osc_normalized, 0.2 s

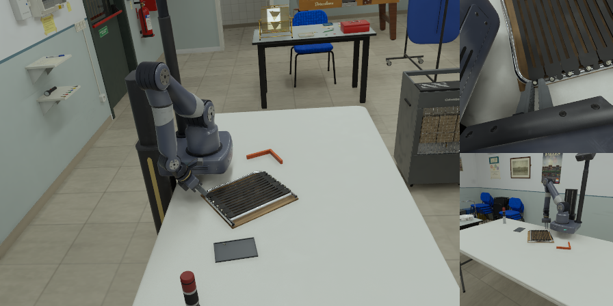R 69 -184 47, 42 30 -85, 58 -82 0, 10. Base. Camera 399 -1564 986, -13 87 -48, 99 9 -10

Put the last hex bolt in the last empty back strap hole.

[0.042, -0.085, 0.071, 0.035, 0.053, -0.029, 0.82, 0.000, 0.000, 0.000]
